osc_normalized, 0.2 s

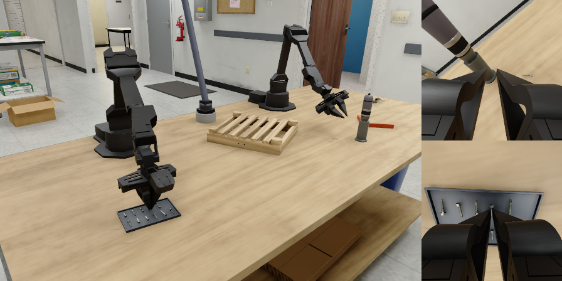R 515 -609 15, -1 1 -100, 8 100 1, 2. L 538 329 91, 86 -25 -44, -46 -74 -48, 14. Camera 1199 -961 512, -71 59 -37, 64 77 0

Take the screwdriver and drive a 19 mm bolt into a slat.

[0.000, 0.000, 0.000, -0.004, 0.001, 0.000, 0.98, -0.011, -0.058, -0.035, 0.279, 0.139, -0.172, 0.58]
